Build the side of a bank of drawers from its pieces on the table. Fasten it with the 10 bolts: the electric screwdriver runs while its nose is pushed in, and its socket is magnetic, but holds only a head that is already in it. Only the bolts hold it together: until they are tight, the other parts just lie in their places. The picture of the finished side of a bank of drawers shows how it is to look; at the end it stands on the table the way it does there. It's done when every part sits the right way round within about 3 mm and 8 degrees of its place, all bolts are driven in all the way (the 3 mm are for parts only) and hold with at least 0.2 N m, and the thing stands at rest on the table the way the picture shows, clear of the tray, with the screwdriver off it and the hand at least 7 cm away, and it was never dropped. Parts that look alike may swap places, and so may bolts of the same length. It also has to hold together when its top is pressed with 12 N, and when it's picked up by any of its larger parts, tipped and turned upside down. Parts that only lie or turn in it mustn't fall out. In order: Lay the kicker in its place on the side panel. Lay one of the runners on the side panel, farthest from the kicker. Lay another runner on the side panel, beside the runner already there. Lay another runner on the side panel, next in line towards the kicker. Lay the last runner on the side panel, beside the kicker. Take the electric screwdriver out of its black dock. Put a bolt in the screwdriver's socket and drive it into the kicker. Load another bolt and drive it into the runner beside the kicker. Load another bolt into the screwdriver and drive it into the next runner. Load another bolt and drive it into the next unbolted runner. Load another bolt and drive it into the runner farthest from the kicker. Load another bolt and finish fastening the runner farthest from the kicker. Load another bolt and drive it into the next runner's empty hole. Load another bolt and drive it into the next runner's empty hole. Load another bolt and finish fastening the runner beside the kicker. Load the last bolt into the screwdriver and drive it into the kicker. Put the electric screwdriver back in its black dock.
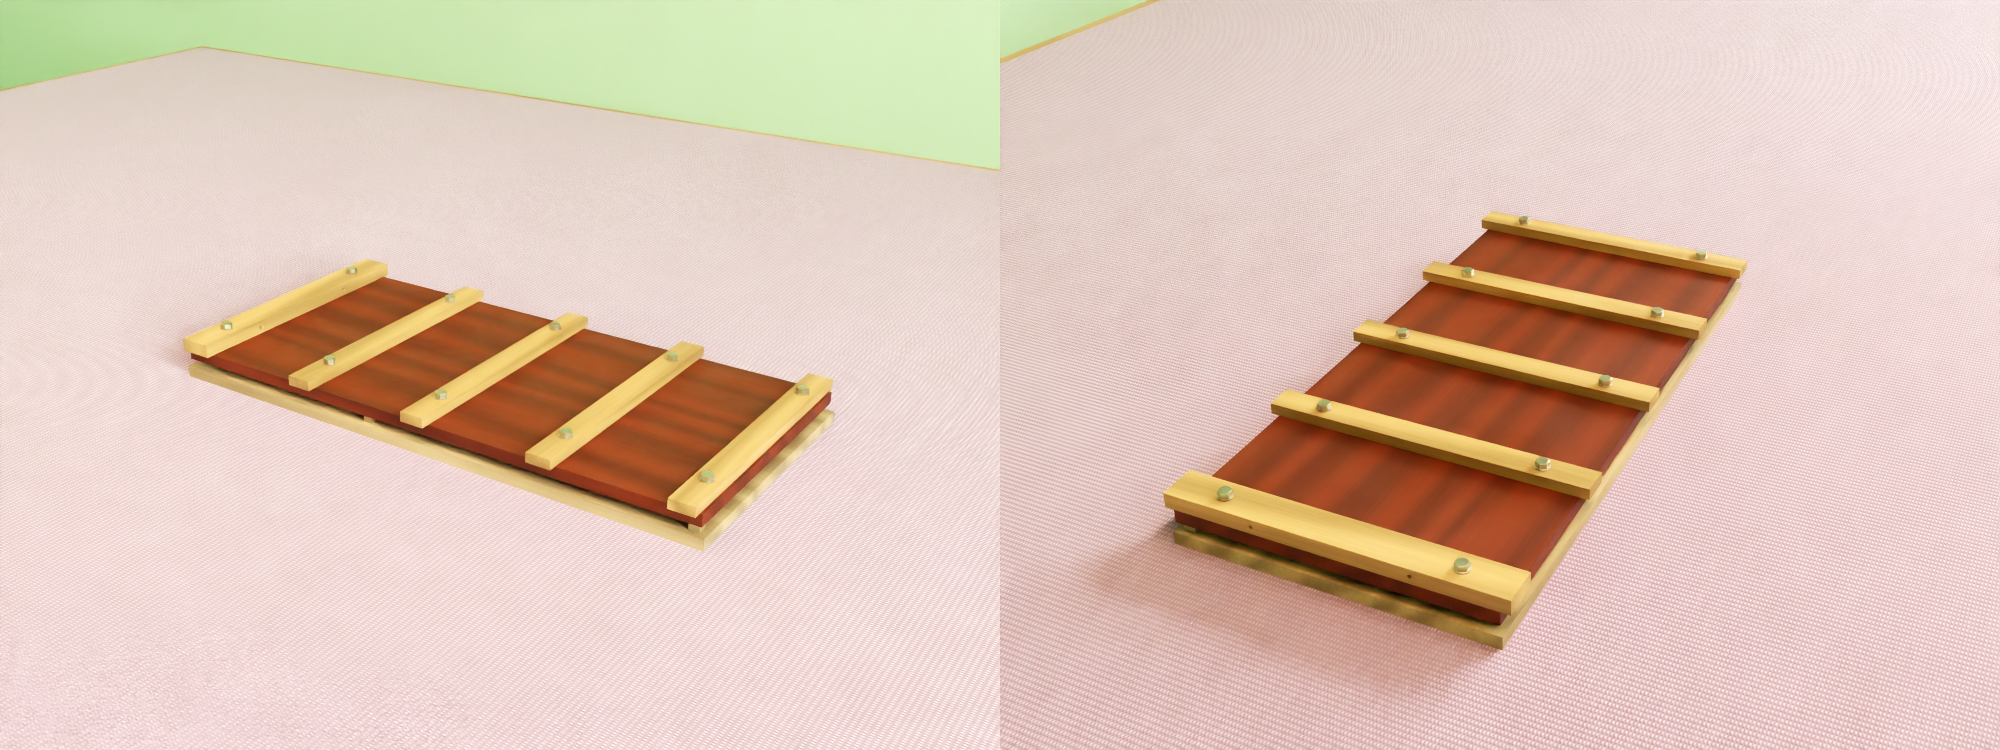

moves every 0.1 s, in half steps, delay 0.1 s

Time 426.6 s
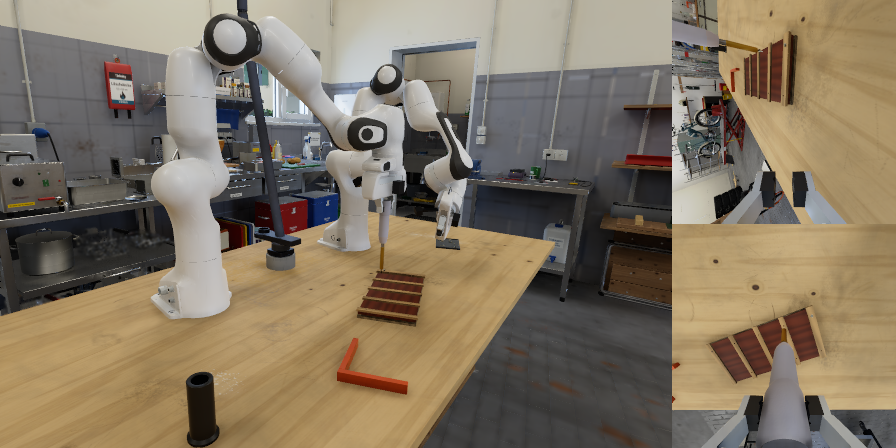C514 R535560536500600500560500580034e433456501 L589586580463559429519580557014e550460653

L521508558496546445500
R500498500 L519510557499548445500
L519514557501550446500
L519516557502552451500
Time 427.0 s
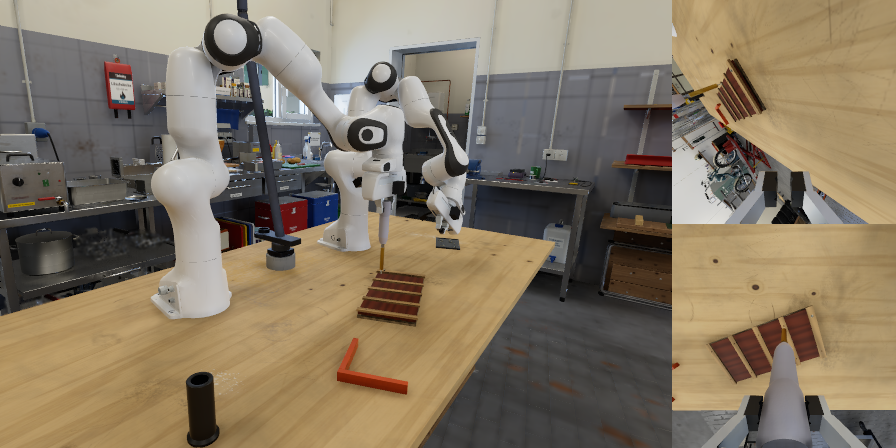C514 R535560536500600500560500580034e433456501 L593588592468573439568563539011e544457652

L521514558502554453500
L522514557503556455500
L521516555503558458500e496500501
L521518555505560459500
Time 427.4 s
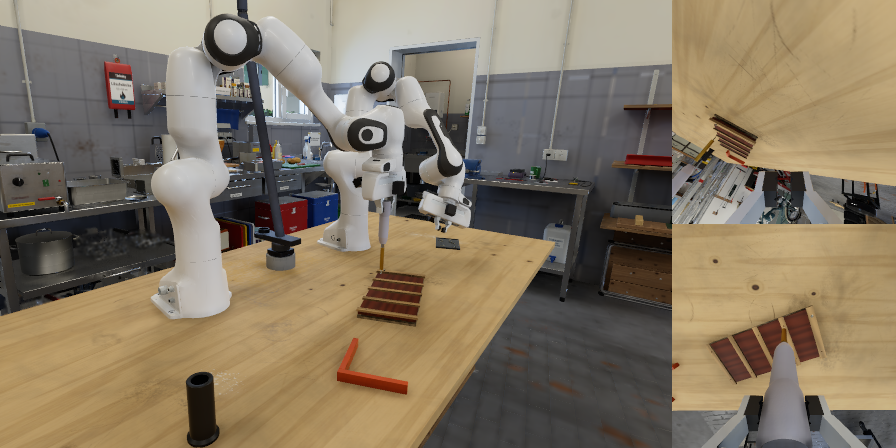C514 R535560536500600500560500580034e433456501 L598591605474584452595532505011e542457655

L519520557506560460497
L518520555509562463506
L518518555510564465500
L515520555510564468500
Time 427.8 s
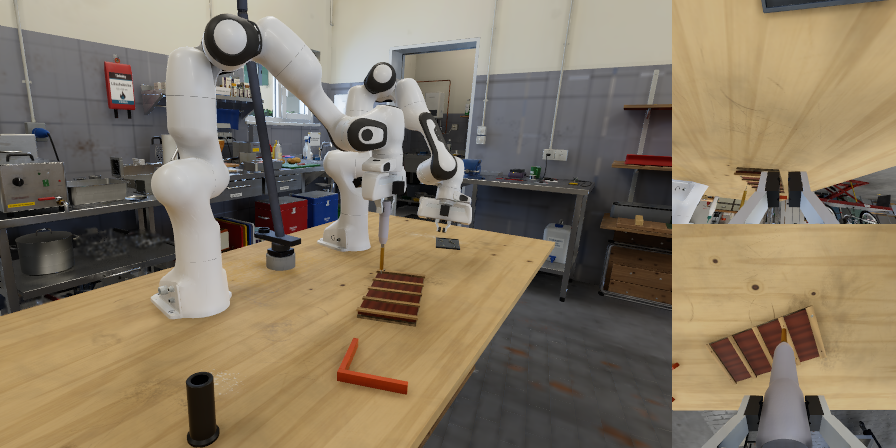C514 R535560536500600500560500580034e433456501 L602595617481592465592504461005e542457655

L512522555512564472500
L512524555513566473500
L516524557514568475500
L516528554516564479500
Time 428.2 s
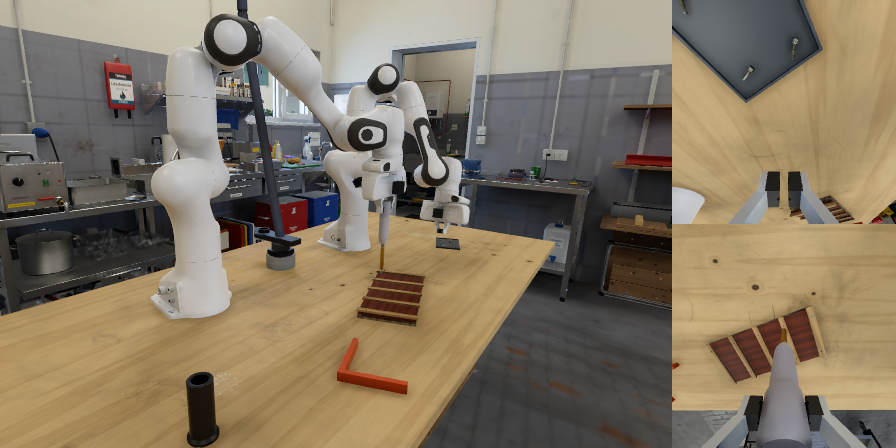C514 R535560536500600500560500580034e433456501 L605600629489597480561491421007e544458656

L518530550516560482500
L515530541514554486500
L512530536513544487500
L508528526510532490500
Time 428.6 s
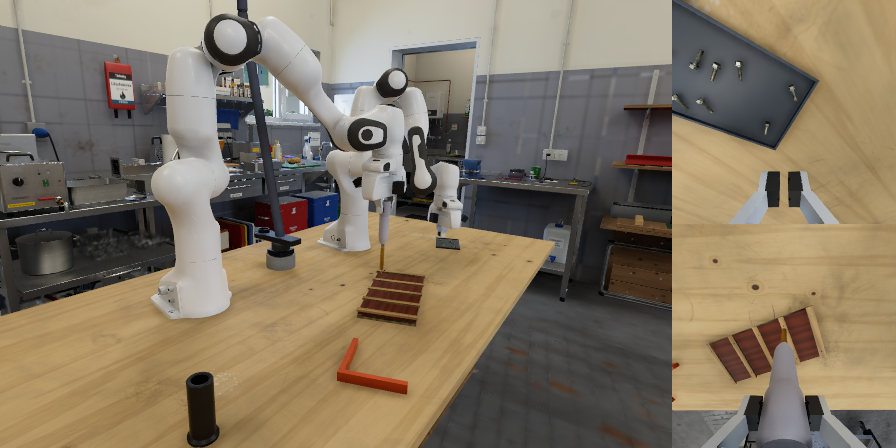C514 R535560536500600500560500580034e433456501 L609606639496600494517495402007e550461659

L505524517507522496500
L503518509504512499500
L501514504501504499500
hold
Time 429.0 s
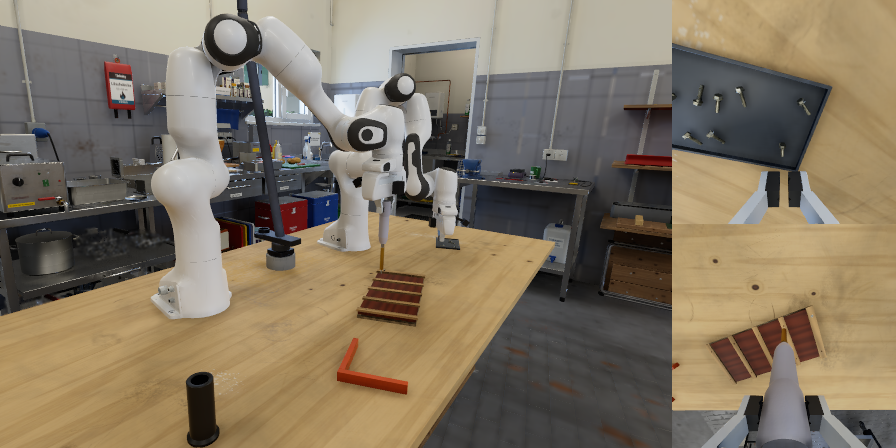C514 R535560536500600500560500580034e433456501 L610611644500600500499500400007e556465661

hold
L500500500
hold
hold
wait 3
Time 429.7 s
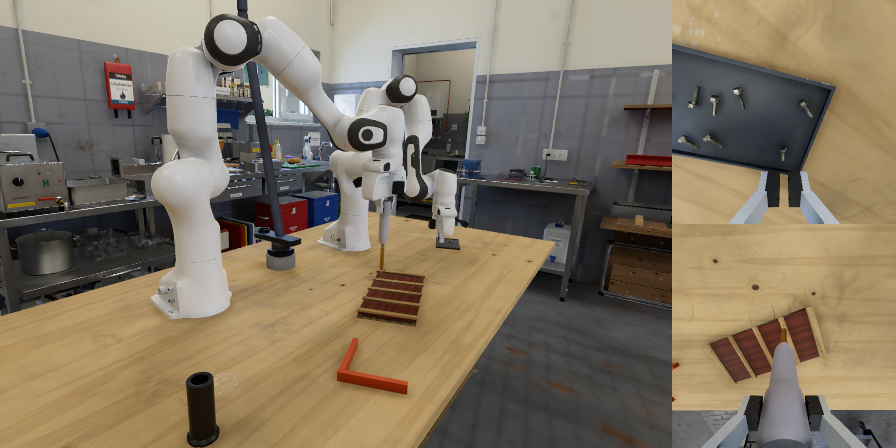C514 R535560536500600500560500580034e433456501 L610612644500600500498500400007e558465661

hold
hold
hold
hold
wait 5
